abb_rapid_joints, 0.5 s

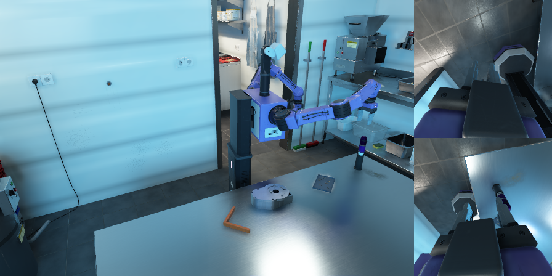R joints 114 38 75 72 -33 -118 60, 595 -252 279, -1 1 -100, 22 -98 -1, 58. L joints 144 38 9 108 -38 -56 20, 477 337 101, 0 0 -100, -33 -95 0, 25. Torso joints 698. Base. Camera -627 -1606 964, 16 89 -43, 98 -21 -5
T_ROB_R: MoveAbsJ [113.6,38.5,75.3,72.0,-32.8,-118.4,59.5], vmax, fine, tool0;
T_ROB_R: g_MoveTo 57.5;
T_ROB_L: MoveAbsJ [144.0,38.4,9.1,107.8,-38.1,-56.0,20.3], vmax, fine, tool0;
T_ROB_L: g_MoveTo 24.6;
Set_torso [698.1];
Set_base [0.0,0.0,0.0];

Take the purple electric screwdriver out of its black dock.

T_ROB_R: MoveAbsJ [114.5,40.7,74.7,74.1,-32.9,-118.1,60.1], vmax, fine, tool0;
T_ROB_L: MoveAbsJ [142.7,37.4,10.4,107.1,-37.8,-55.4,19.6], vmax, fine, tool0;
Set_base [0.0,0.0,-12.7];
